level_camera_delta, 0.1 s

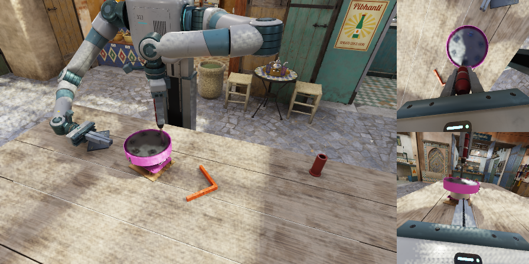R -383 615 756, 94 10 -32, -33 1 -95, 3. L -135 446 693, 0 100 1, -27 -1 96, 30. Base. Camera 698, 1 59 81, 100 -2 0

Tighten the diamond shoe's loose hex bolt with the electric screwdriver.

R500500500500500500503 L501503499500500500490 B500500500
